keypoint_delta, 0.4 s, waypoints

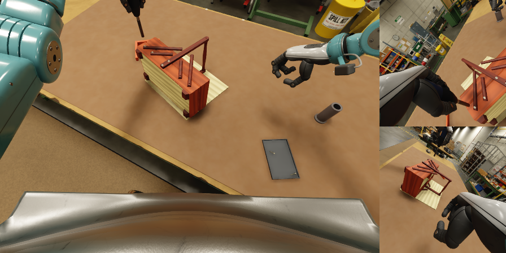R 278 382 355, -11 99 -8, -56 0 83, 5, tips 18 33 106, 18 62 107, 6 44 74. L -165 276 572, -3 99 10, -77 4 -64, 24, tips 19 -17 125, 24 -58 126, 6 -55 125. Base. Camera 1354, 0 89 46, 100 0 0

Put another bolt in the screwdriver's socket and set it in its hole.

R501500499502499497497499505t501500500i500500500m500500500 L500498502512499505488501486t498481496i498510497m500511494 B487482510
